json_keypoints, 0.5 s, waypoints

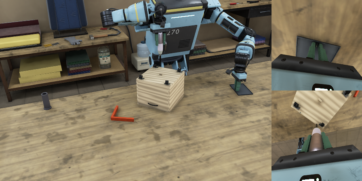R 352 -242 1093, 1 -1 -100, 3 -100 1, 32. L 526 223 777, 0 -1 -100, -98 18 0, 12. Base. Camera 1840 -810 1622, -85 23 -47, 28 96 -5
{"right": {"points": [351.4, -240.9, 1213.4, 351.5, -215.8, 1093.2, 353.1, -268.1, 1093.6]}, "left": {"points": [526.1, 223.6, 897.1, 510.2, 225.8, 777.1, 541.8, 220.1, 777.1]}, "base": [0.0, 0.0, 0.000]}

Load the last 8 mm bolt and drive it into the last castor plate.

{"right": {"points": [351.8, -242.2, 1207.3, 351.7, -231.8, 1087.3, 352.3, -251.8, 1087.3]}, "left": {"points": [525.2, 224.2, 894.7, 509.6, 226.2, 774.6, 541.2, 220.6, 774.7]}, "base": [0.0, -0.1, 0.000]}
